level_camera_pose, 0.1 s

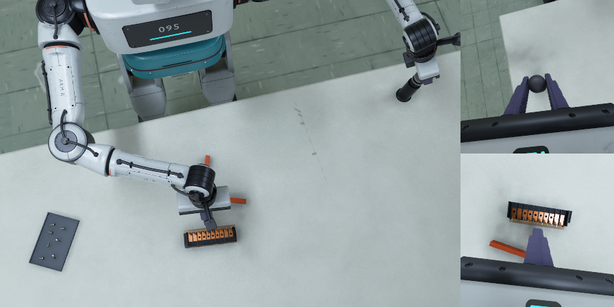R -55 1221 167, 3 98 -20, -99 0 -12, 0. L 560 1129 568, 44 89 8, 15 1 -99, 35. Base. Camera 1278, 1 96 28, 100 -1 0
R486805292503598480401500488000 L640782392544589508515501401035 B500500500

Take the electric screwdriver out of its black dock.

L640782392544589507515500401026
